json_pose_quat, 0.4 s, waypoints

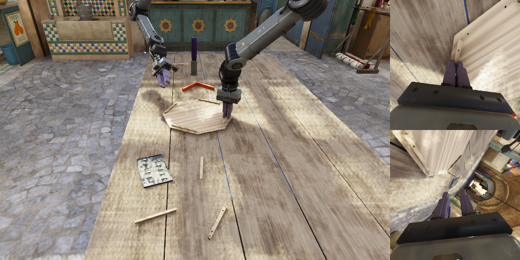R 306 -23 139, 57 71 -41, -30 64 71, 27. L 234 280 43, 1 0 -100, 23 -97 0, 8. Base. Camera 1108 771 595, -67 -51 -54, -61 79 1
{"right": {"position": [0.306, -0.023, 0.139], "rotation": [0.340, -0.006, 0.840, 0.422], "gripper": 0.027}, "left": {"position": [0.234, 0.280, 0.043], "rotation": [0.000, -0.993, -0.115, -0.004], "gripper": 0.008}, "base": [0.000, 0.000, 0.000]}

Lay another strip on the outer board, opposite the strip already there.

{"left": {"position": [0.231, 0.281, 0.036], "gripper": 0.000}}
